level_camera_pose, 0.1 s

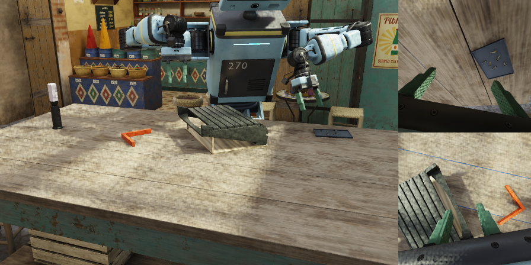R -86 243 1365, 3 97 -26, -99 0 -12, 44. L 458 366 1434, 25 91 -34, 80 0 60, 104. Base. Camera 498, 0 32 95, 100 1 0
R479561591503597474401500488044 L614591608525591466580500560104 B500500500

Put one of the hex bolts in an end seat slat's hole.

R478561591503597474401500488044 L614592608525591466580500560104 B503523548
